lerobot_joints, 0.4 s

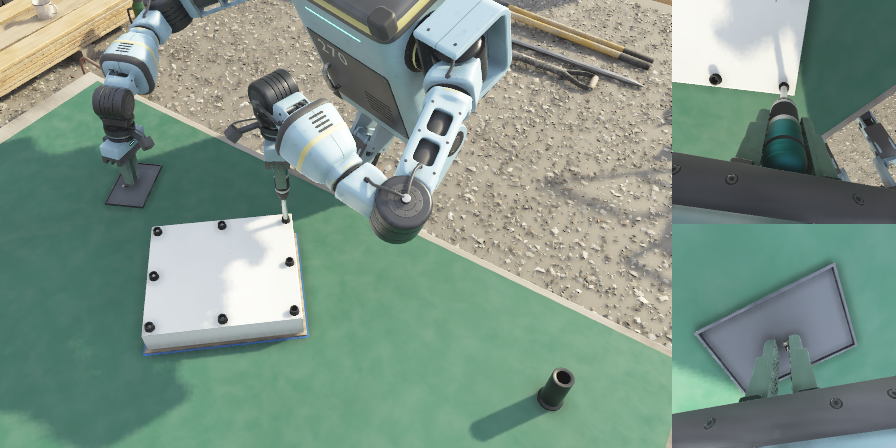R joints 86 45 -79 83 71 -72 98, 562 -288 787, 11 6 -99, 86 50 13, 13. L joints 92 29 -68 123 80 -109 49, 379 100 959, 0 0 -100, -64 -77 0, 31. Torso joints 436. Base. Camera 863 829 1819, -43 -49 -76, -76 65 0
{"right_j1.pos": 86.3, "right_j2.pos": 44.6, "right_j3.pos": -79.4, "right_j4.pos": 82.9, "right_j5.pos": 71.1, "right_j6.pos": -72.1, "right_j7.pos": 98.5, "right_grip.pos": 12, "left_j1.pos": 91.9, "left_j2.pos": 29.4, "left_j3.pos": -67.8, "left_j4.pos": 123.0, "left_j5.pos": 80.0, "left_j6.pos": -109.1, "left_j7.pos": 48.6, "left_grip.pos": 28, "t1.pos": 436.3, "forward.pos": 0.0, "left.pos": 0.0, "turn_left.pos": 0.0}

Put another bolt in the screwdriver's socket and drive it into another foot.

{"right_j1.pos": 86.3, "right_j2.pos": 44.5, "right_j3.pos": -81.0, "right_j4.pos": 82.6, "right_j5.pos": 70.8, "right_j6.pos": -69.7, "right_j7.pos": 99.3, "right_grip.pos": 12, "left_j1.pos": 91.3, "left_j2.pos": 29.7, "left_j3.pos": -68.0, "left_j4.pos": 123.1, "left_j5.pos": 79.2, "left_j6.pos": -108.3, "left_j7.pos": 48.2, "left_grip.pos": 0, "t1.pos": 436.2, "forward.pos": 0.2, "left.pos": -0.2, "turn_left.pos": 0.0}
